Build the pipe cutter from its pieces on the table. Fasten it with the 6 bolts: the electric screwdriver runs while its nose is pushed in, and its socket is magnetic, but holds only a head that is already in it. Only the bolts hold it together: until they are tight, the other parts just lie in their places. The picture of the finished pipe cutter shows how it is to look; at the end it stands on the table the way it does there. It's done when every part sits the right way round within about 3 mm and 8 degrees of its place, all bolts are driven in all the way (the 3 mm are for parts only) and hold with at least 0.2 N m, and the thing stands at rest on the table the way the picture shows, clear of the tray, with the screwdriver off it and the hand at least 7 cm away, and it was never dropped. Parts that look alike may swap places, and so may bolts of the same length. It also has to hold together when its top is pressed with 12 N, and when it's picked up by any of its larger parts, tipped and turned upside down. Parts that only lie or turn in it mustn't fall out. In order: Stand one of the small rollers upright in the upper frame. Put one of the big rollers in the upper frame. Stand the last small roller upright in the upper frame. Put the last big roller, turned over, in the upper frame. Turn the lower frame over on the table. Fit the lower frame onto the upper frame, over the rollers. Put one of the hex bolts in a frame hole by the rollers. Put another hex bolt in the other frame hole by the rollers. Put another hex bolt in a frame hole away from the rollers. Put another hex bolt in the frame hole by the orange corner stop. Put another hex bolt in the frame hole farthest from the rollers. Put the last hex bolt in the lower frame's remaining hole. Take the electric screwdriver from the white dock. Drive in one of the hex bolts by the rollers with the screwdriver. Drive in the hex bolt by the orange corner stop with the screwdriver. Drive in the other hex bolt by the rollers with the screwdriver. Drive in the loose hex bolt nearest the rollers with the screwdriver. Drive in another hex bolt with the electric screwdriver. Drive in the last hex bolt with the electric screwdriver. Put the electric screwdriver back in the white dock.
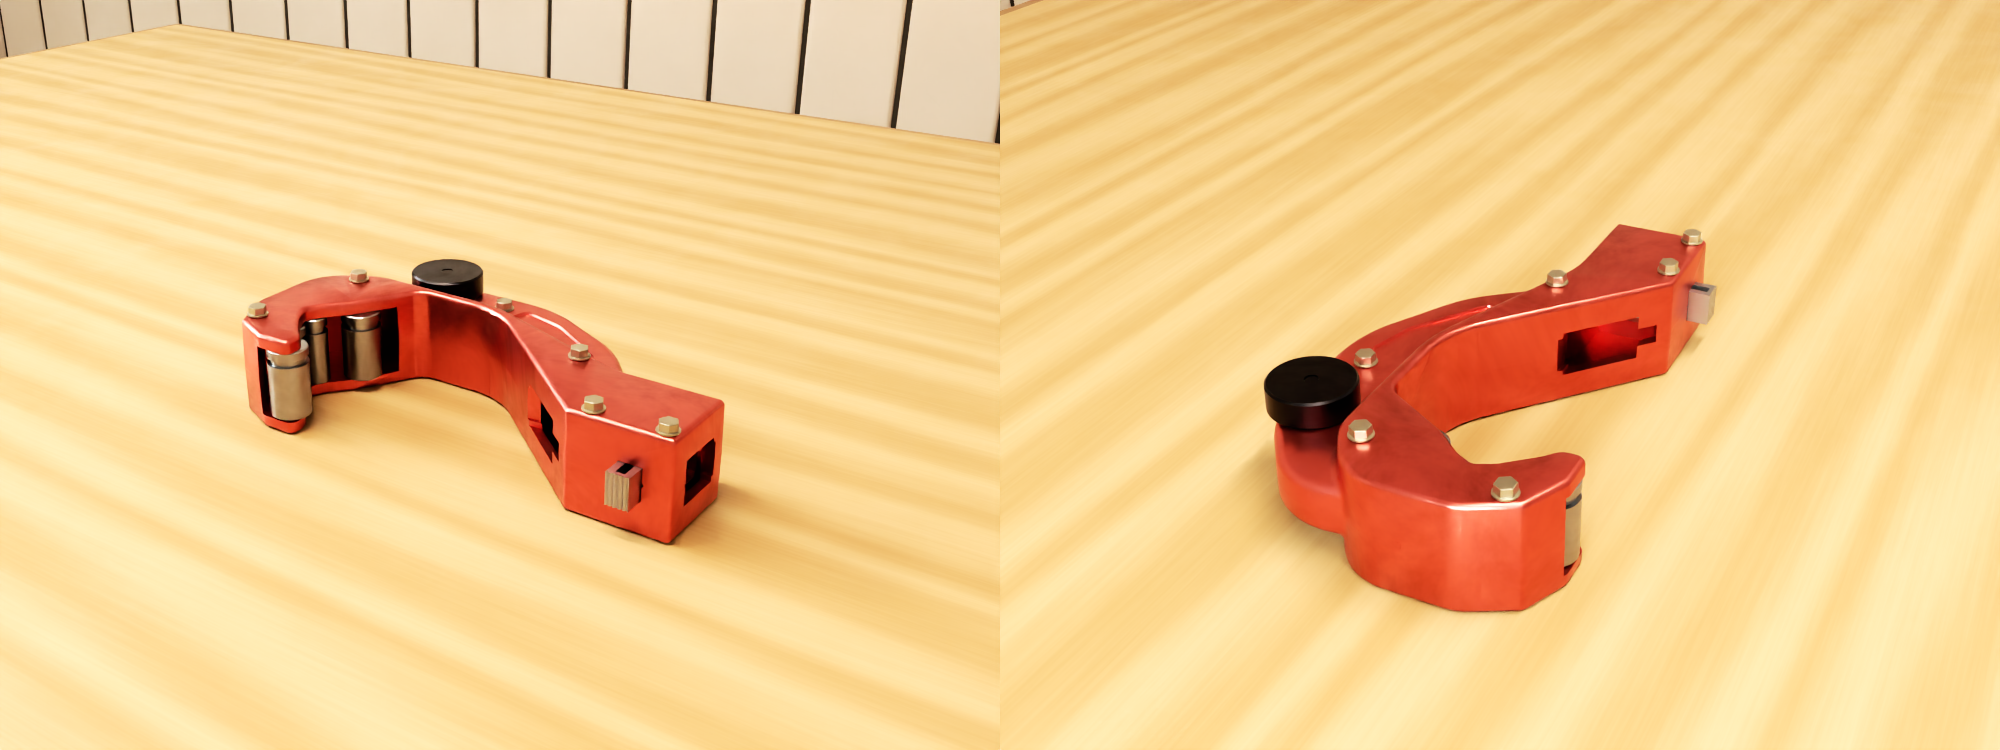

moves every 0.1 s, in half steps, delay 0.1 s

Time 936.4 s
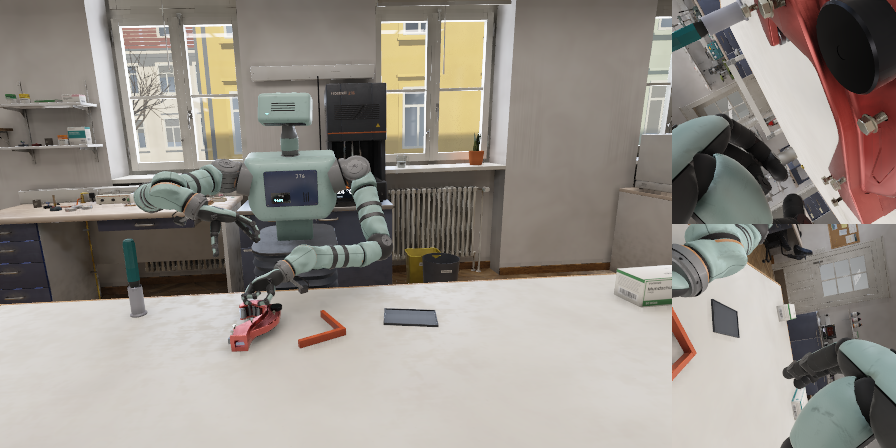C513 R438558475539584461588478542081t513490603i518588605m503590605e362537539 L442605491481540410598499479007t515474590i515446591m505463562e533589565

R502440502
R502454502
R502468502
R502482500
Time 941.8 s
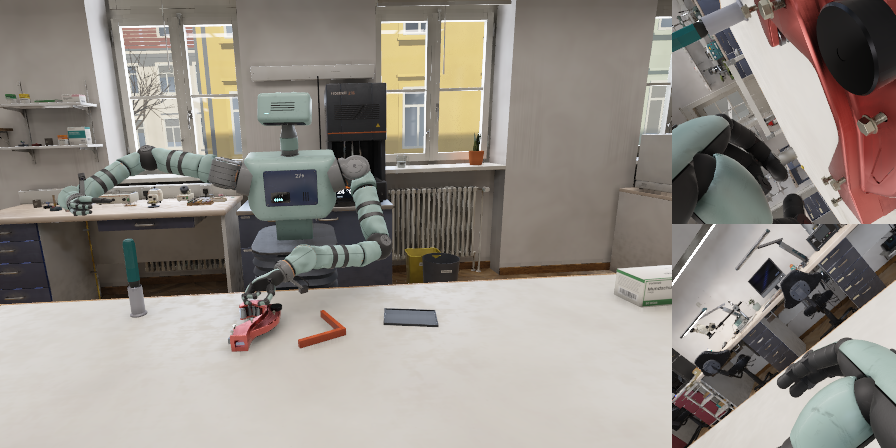C513 R324544535598500479479512403064t513501605i518576605m503578605e328513619 L442606491481540410598499479007t515474590i515446591m505463562e533589565

R508560499t501518500i500488500m500494500e495490438
R508562499t501518499i500487499m500493499
R508564501t500494500i500505500m500502501
R508562503m500504500
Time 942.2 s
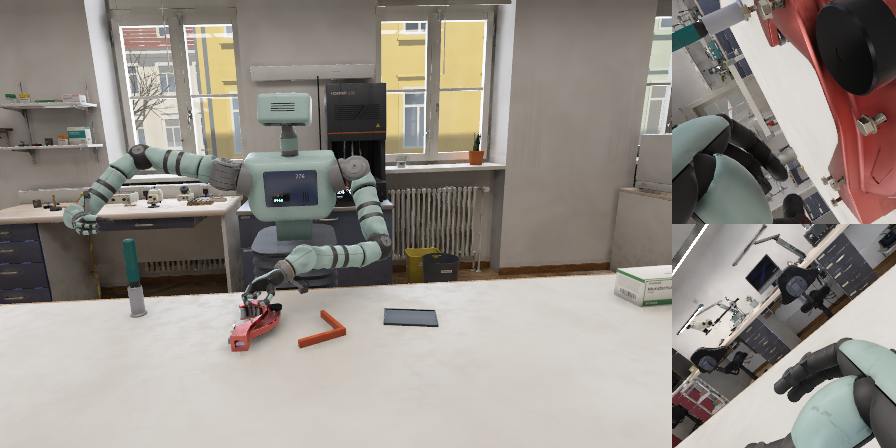C513 R325559535598500479479512403041t513515605i518566605m503572605e326512607 L442606491481540410598499479007t515474590i515446591m505463562e533590565

R508562501
R510562499e500534440
R512560501
R512548503e497536474
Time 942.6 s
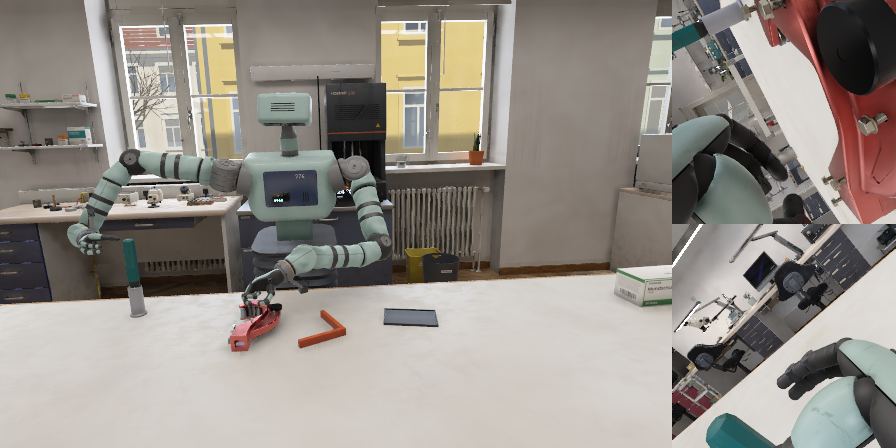C513 R327573534598500479479512403059t513504605i518575606m503576605e326516593 L442606491481540410598499479007t515474590i515446591m505463562e533590565

R510530501
R506516503
R504506502
hold
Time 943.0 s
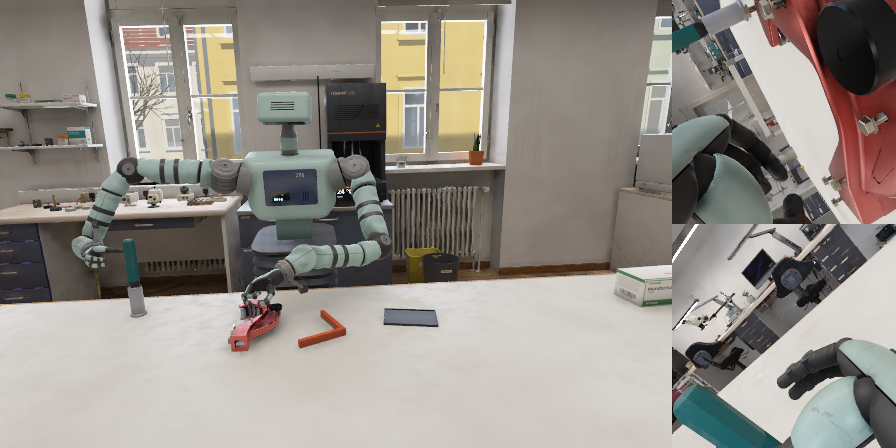C513 R328582535598500479479512403060t513503605i518576606m503576605e326522588 L442606491481540410598499479007t515474590i515446591m505463562e533589566

hold
hold
hold
hold
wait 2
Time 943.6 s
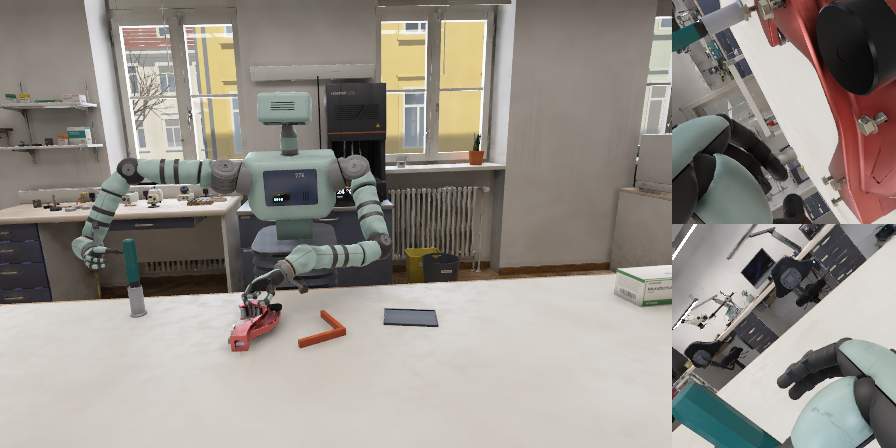C513 R328582534598501479479512403060t513503605i518576606m503576605e326522588 L442606491481540410598499479007t515474590i515446591m505463562e533589566

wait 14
R506496501
R522494496
R537494488e499490514
R549494485
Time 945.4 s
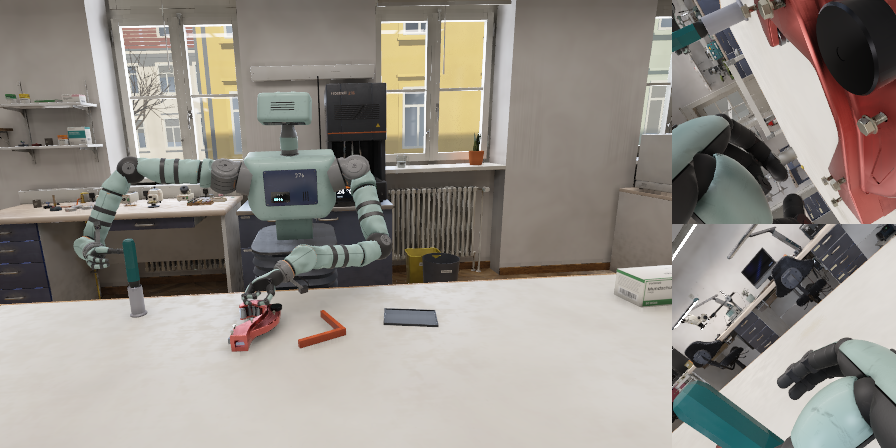C513 R331582533598500479479512403060t513503605i518576606m503576605e326521589 L442605491481540410598499479007t515474590i515446591m505463562e533589565

R559496484
R561494485
R559496488
R559496488
